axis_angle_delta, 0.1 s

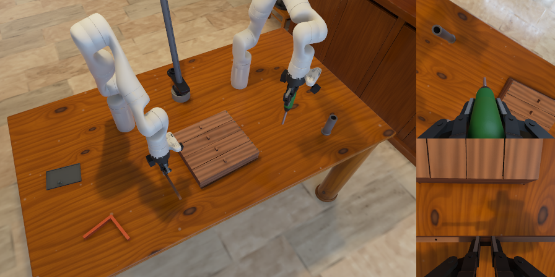R 447 -269 877, 1 0 -100, 100 8 1, 17. L 480 290 1063, 1 1 -100, 50 -86 -1, 37. Camera 1078 -391 1966, -51 27 -82, 45 89 1

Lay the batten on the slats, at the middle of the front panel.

right position: -0.5 2.8 1.6; rotation: 0.23 0.95 -0.20 0.2; gripper: 0.0
left position: 0.0 0.0 0.1; gripper: 0.0
